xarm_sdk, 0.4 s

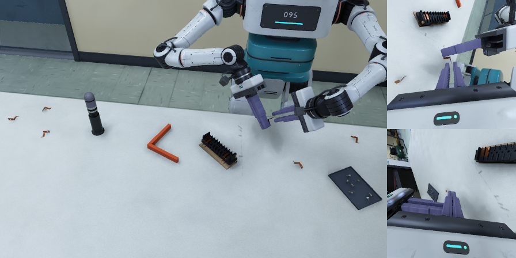R 495 -60 121, 49 51 -71, -50 -50 -71, 0. L 472 -20 145, -49 -50 -71, -58 -42 70, 12. Base. Camera 1391 -179 961, -70 -10 -70, -14 99 0
right.set_servo_cartesian([494.8, -60.0, 121.2, -134.9, 0.2, -44.5])
right.set_gripper_position(1)
left.set_servo_cartesian([472.0, -19.9, 144.7, 135.4, -4.8, -49.4])
left.set_gripper_position(79)
base.move(0.0, 0.0, 0.0)

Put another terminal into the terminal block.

right.set_servo_cartesian([502.5, -94.6, 111.5, -143.3, 0.1, -44.0])
right.set_gripper_position(2)
left.set_servo_cartesian([477.0, 26.4, 156.8, 140.9, 5.2, -38.1])
left.set_gripper_position(112)
